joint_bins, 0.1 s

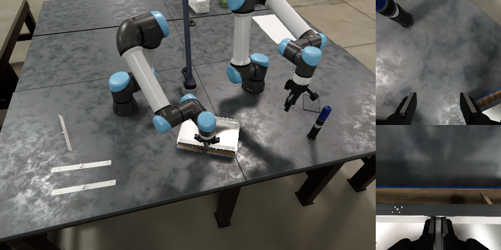R joints 22 25 101 114 75 46, 486 -34 67, -31 16 -94, -43 -90 -1, 7. L joints -14 -10 117 106 90 -159, 481 384 230, 0 -1 -100, 57 -82 1, 60. Camera 1227 -321 1076, -65 16 -74, 24 97 0

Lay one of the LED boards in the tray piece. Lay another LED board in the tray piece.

128 128 128 128 128 128 0 128 128 128 128 128 128 179
